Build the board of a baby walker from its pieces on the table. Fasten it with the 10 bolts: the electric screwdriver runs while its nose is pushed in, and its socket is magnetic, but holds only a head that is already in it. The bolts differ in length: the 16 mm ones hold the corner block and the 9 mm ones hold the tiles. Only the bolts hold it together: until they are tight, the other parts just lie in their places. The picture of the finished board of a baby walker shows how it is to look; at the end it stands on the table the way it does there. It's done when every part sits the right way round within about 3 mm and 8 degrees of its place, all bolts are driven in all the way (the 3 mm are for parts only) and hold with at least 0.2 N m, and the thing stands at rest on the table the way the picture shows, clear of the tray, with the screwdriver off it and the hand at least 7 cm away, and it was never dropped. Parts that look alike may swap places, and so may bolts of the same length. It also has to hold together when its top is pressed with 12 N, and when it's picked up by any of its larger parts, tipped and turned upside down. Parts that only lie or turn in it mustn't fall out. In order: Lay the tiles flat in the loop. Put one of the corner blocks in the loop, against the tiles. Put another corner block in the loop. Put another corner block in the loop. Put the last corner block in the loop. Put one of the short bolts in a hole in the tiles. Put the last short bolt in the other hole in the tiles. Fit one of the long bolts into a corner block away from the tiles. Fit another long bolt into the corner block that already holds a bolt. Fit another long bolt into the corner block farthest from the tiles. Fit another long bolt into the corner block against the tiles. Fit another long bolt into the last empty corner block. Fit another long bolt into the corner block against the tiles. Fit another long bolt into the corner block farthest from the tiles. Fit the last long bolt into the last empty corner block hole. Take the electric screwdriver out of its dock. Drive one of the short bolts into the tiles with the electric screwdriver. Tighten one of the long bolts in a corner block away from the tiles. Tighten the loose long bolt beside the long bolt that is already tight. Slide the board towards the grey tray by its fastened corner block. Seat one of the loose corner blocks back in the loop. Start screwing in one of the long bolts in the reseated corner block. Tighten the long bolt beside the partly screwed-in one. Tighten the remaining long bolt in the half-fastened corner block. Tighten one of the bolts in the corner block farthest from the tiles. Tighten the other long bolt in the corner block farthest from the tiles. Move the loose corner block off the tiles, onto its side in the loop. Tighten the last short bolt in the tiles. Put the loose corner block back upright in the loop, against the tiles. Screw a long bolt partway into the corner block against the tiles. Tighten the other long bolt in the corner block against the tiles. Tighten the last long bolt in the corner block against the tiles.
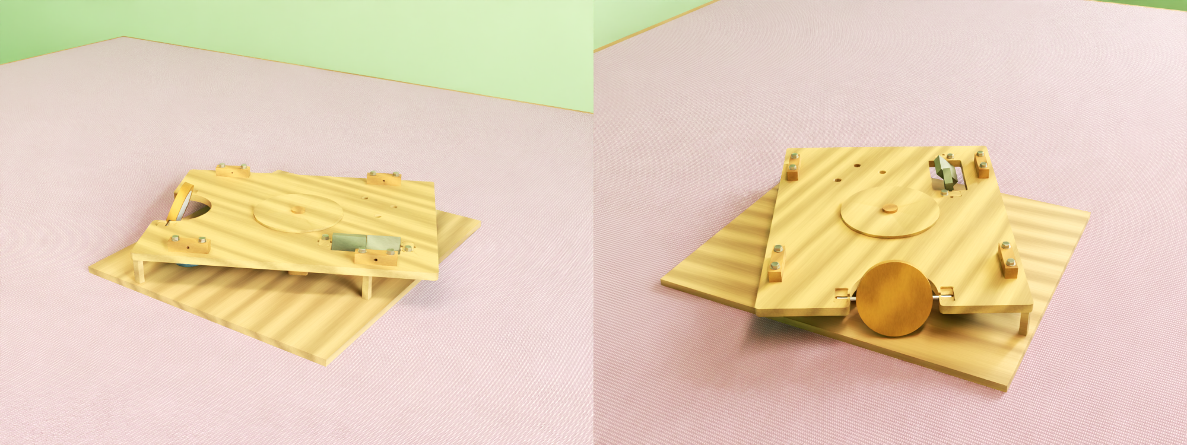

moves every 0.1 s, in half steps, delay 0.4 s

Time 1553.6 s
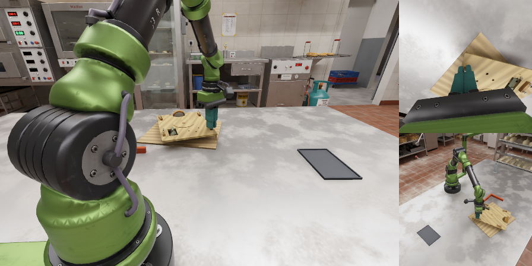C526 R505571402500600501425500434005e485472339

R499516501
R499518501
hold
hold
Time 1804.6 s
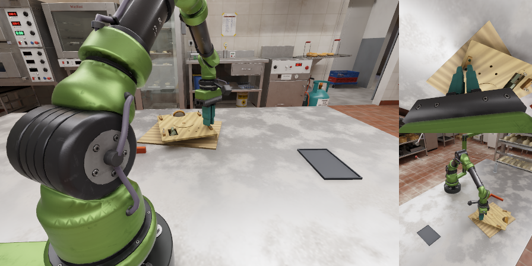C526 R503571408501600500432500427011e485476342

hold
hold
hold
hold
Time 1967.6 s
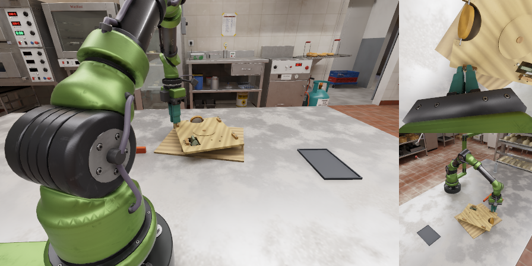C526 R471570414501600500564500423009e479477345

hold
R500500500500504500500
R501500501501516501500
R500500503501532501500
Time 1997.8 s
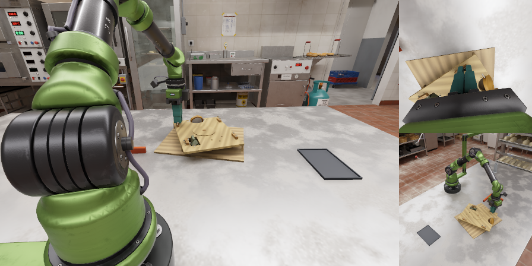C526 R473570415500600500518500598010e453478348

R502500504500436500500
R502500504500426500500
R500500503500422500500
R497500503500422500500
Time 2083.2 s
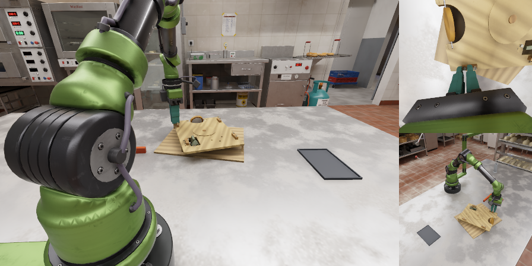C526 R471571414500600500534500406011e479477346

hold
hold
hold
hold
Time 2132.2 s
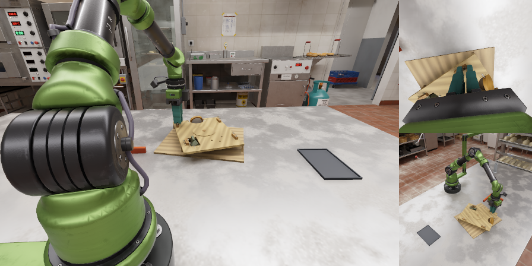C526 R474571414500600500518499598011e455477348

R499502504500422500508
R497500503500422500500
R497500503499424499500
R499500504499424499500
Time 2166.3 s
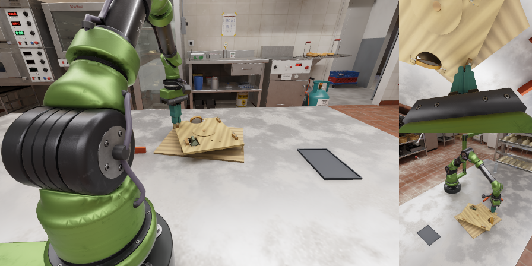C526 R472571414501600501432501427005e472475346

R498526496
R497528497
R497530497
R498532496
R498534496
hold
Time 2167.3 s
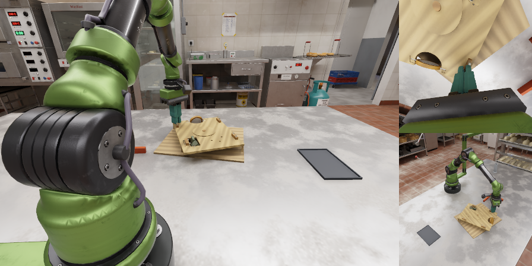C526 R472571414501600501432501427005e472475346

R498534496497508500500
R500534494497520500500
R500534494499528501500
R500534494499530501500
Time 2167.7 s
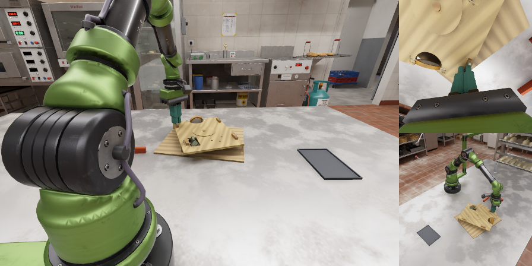C526 R472571414500600501432501427005e472475346

R501534493497530500500
R501534493497530500500
R501534493497530500500e502512510
R501532493497530500500
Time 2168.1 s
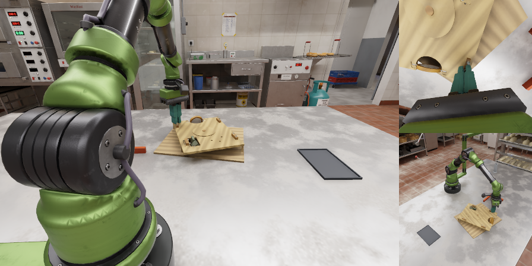C526 R472571414500600501422501437005e471475346

R501532493497530500500
R501532493497530500500
R501532493497530500500
R500532492497530500500
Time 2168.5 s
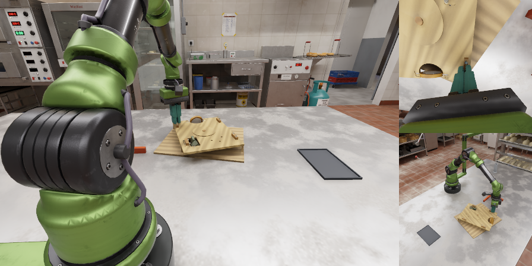C526 R472571414500600501411501454005e470475346

R500532492497530500500
R500532492497530500500
R501532490496530502500
R501532490496530502500
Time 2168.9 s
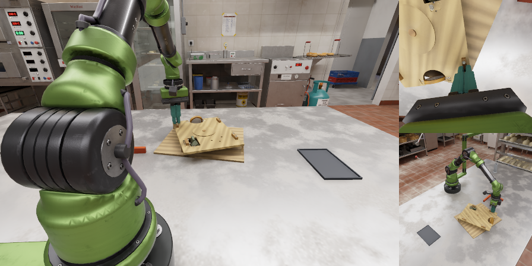C526 R472571414500600502404501474005e469475346

R501532490497530500500
R500532492497530500500
R500532492497530500500
R500532492494530500500
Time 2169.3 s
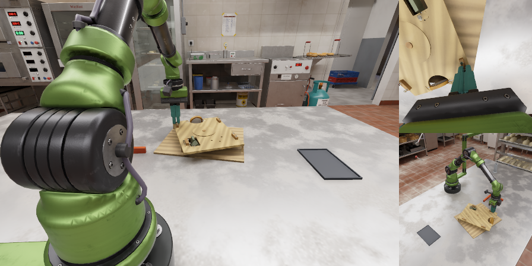C526 R472571414500600502400500494005e468475346

R500532492496532502500
R500532492496532502500
R500532492497524500500
hold
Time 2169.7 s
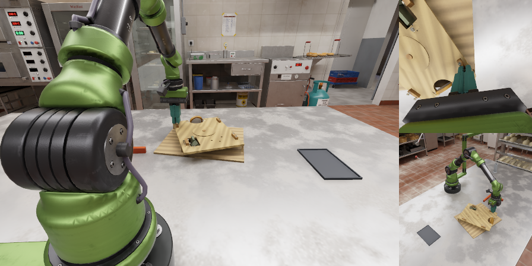C526 R472571414500600502401500515005e466475346

hold
hold
hold
hold
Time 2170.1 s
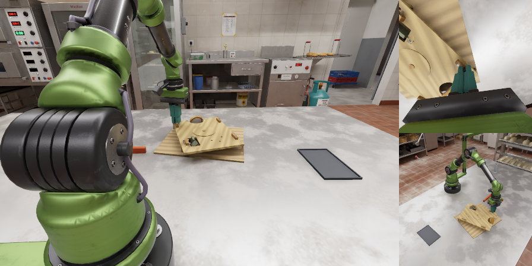C526 R472571414500600502405500532005e465475346

R500528492
R500524492
R498520493
R500514494
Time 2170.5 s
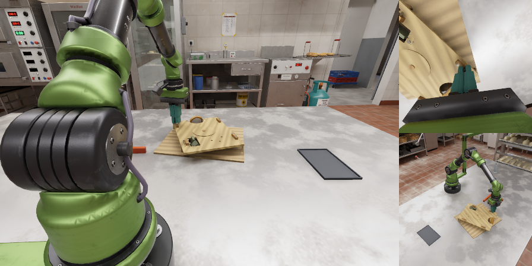C526 R472571414500600502405500532005e465475346

R498510496
R500506497
R501502499
R501498499
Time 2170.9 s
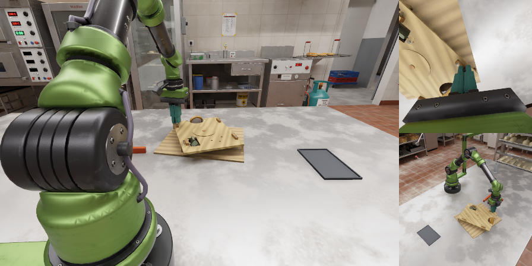C526 R472571414500600502405500532005e465475346

hold
hold
hold
hold
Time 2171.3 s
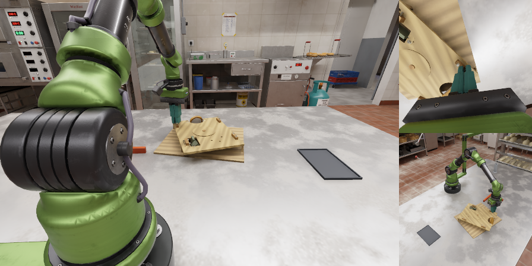C526 R472571414500600501405500532005e465475346

hold
hold
hold
R501498499497500500515
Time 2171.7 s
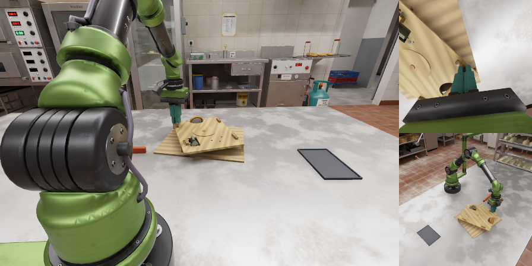C526 R472571414500600501405500532005e465475346

R501498499497500500506
hold
hold
R499500501
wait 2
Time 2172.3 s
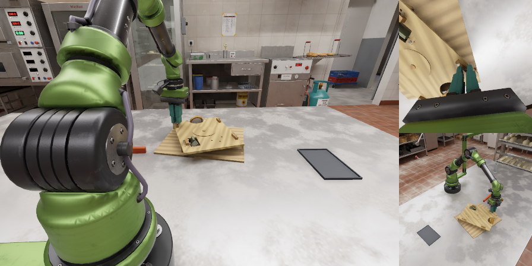C526 R472571414500600501405500532018e465475346

hold
hold
hold
hold
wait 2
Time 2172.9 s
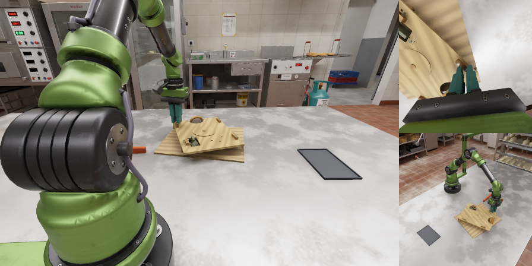C526 R472570414500600500405500532011e465475347

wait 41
R501496499
R501490499500498500500
R500484500500490500500
R499482499500478500500
R500486497500464500500
R500492497500452500500
R503496497500444500500
R501496496500440500500
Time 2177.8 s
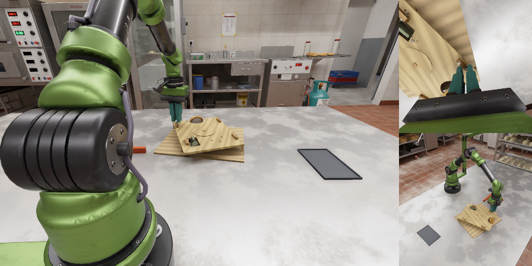C526 R472569414500600500404500530011e465475346

R503498494500438500500
R503498494500438500500
R501498496500438500500
R500498497500438500500
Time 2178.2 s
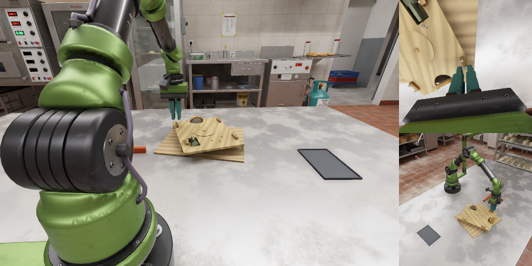C526 R472567414500600500400500497011e467473345

R501500496500438500500
R501500496500438500500
R503500497500438500500
R503500497499438499500
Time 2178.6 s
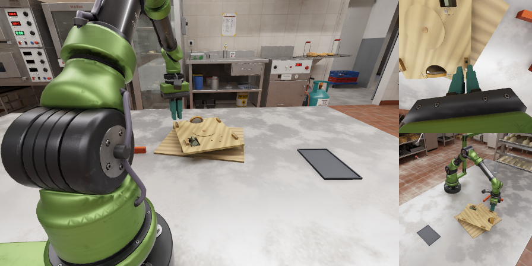C526 R473566413500600500409500458011e470473343

R501502496499438499500
R501500496500438500500
R501500496500438500500
R503500497500438500500
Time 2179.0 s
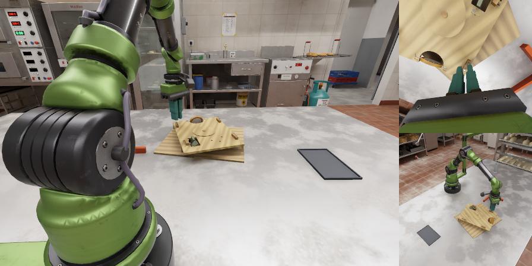C526 R473566412500600500442500419011e474472343

R503502497500438500500
R503502494500438500500
R501502496500438500500
R503502497500440500500
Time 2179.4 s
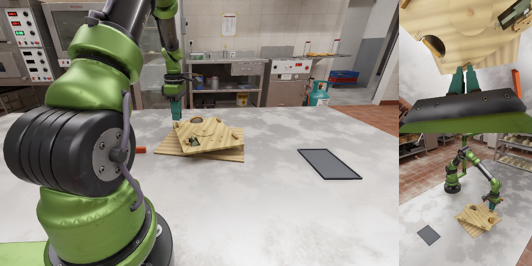C526 R473566411500600500484500401011e476473342

R503504497500446500500
R503504497500452500500
R501502499500464500500
R500500500500478500500
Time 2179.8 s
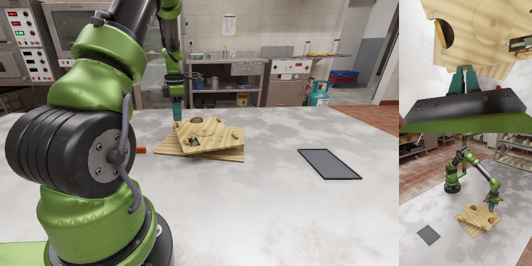C526 R474566410500600500530500405011e479473341

R500500500
R501500501500498500500
hold
hold
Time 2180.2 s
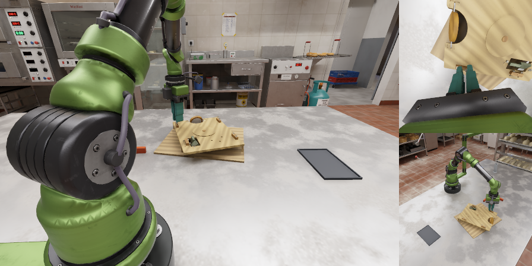C526 R474567410500600500561500421011e482473341

hold
hold
hold
hold
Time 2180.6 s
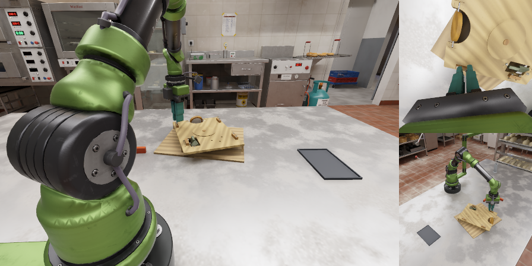C526 R474567410500600500564500423011e482473341

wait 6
R500502500
hold
R500504497
hold
R501502499
hold
hold
hold
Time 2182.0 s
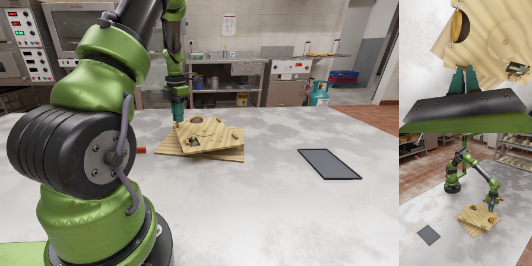C526 R474568410500600500564500423011e482473341

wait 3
R500502500
R500504500
R499506499
R499508499
R500508500
R501508501
R501506501
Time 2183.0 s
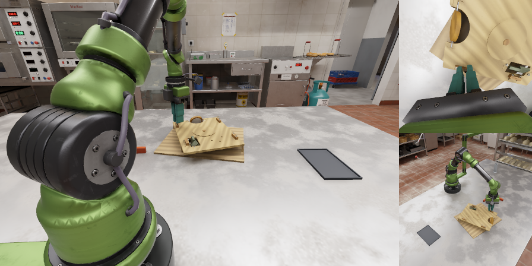C526 R474568409500600500564500423011e482474341

hold
hold
hold
hold
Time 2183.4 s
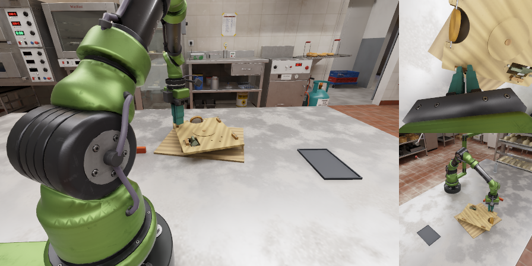C526 R474570409500600500564500423011e482474342

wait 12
R499500501
R499500501500500500497
R500500500500500500508
R500500500
R500500500500500500508
R500500500500500500497
R500500500500500500497
hold
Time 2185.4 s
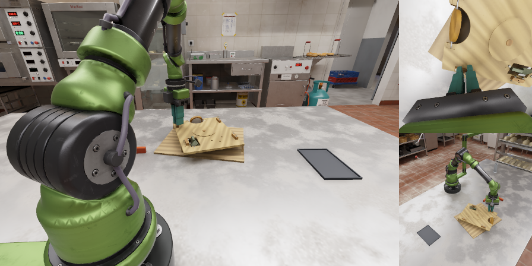C526 R474570410500600500564500423010e482474342

hold
hold
hold
hold
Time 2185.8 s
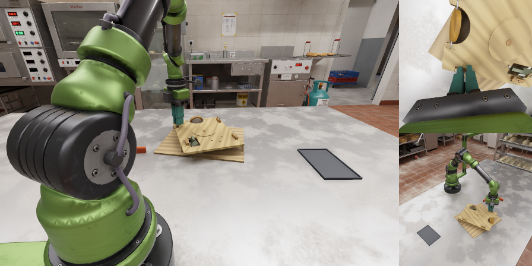C526 R474570410500600500564500423009e482474342

hold
hold
hold
hold
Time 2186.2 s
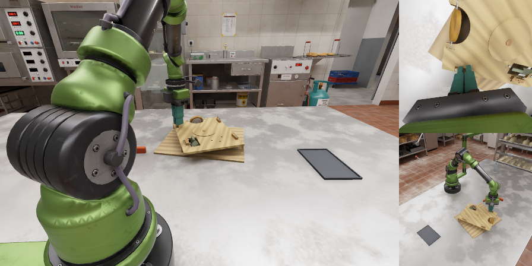C526 R474570410500600500564500423006e482474342

hold
R501500499
R501500499500508500500
R501500499500522500500
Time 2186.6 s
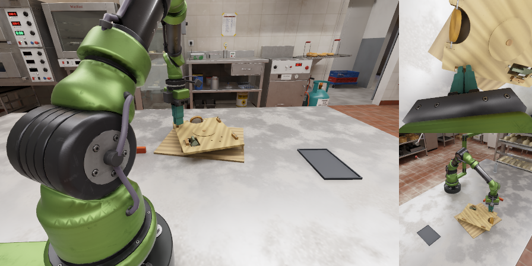C526 R474570410500600500564500423006e482474342

R503502497500540500500
R503502497500560500500
R501502496500574500500
R501502496500578500500
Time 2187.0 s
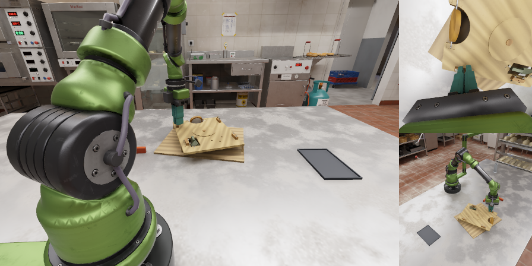C526 R474570410500600500563500422006e482474342

R501502496500578500500
R500502497499576499500
R500502497499576499500
R498502496500578500500
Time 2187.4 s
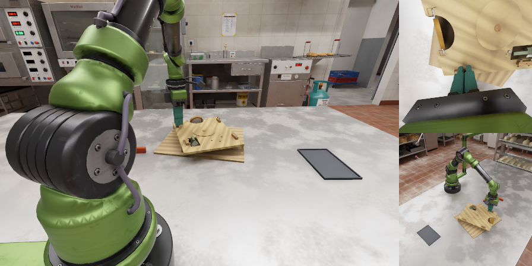C526 R475570409500600501527501404006e480473342

R498502496500578500500
R498500496500578500500
R500500497500578500500
R497500497500578500500
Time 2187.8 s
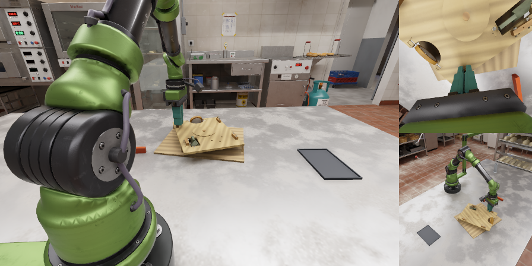C526 R475570408500600500477500403006e476472342

R497500497500578500500
R496502499500576500500
R496502499500576500500
R497502500500578500500
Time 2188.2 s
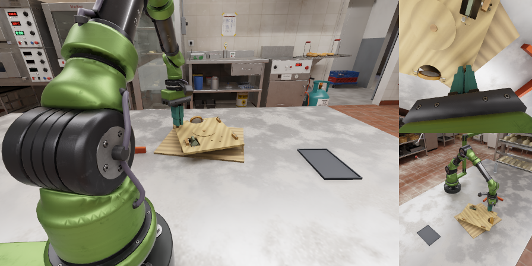C526 R474570408500600500428500431006e472471342

R497500500500578500500
R497502500500578500500
R499500501500578500500
R499500501500578500500
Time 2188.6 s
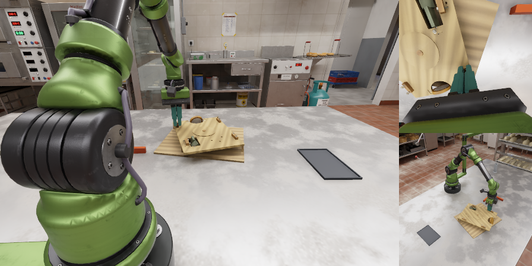C526 R473570407500600500401500488006e468471342

R499500501500578500500
R497500503500576500500
R497500503500576500500
R500500503500578500500
